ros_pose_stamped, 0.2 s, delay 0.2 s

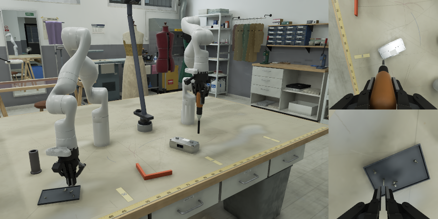R 458 -623 55, -2 2 -100, -70 -71 0, 8. L 449 66 288, 0 0 -100, -99 14 0, 36. Camera 1424 -866 599, -78 56 -27, 58 81 0
right_pose: {position: {x: 0.4580, y: -0.6234, z: 0.0553}, orientation: {x: -0.925, y: 0.379, z: 0.013, w: 0.006}}
right_gripper: {position: 0.0080}
left_pose: {position: {x: 0.4492, y: 0.0659, z: 0.2878}, orientation: {x: 0.658, y: -0.753, z: -0.002, w: 0.001}}
left_gripper: {position: 0.0360}

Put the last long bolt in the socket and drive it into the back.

right_pose: {position: {x: 0.4574, y: -0.6227, z: 0.0423}, orientation: {x: -0.924, y: 0.382, z: 0.014, w: 0.007}}
right_gripper: {position: 0.0090}
left_pose: {position: {x: 0.4492, y: 0.0660, z: 0.2889}, orientation: {x: 0.658, y: -0.753, z: -0.001, w: 0.001}}
left_gripper: {position: 0.0197}
